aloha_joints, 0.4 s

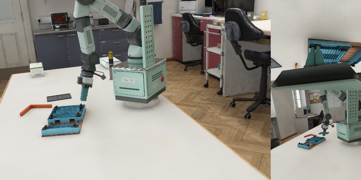R joints -58 45 -13 143 -23 -25 23, 232 218 836, 17 21 -96, -77 64 1, 6. Camera -783 1411 1347, 48 -83 -30, -87 -48 -6
[-1.012, 0.786, -0.224, 2.491, -0.406, -0.429, 0.393, 0.06]

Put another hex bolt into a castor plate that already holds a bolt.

[-1.043, 0.867, -0.248, 2.504, -0.355, -0.534, 0.366, 0.00]
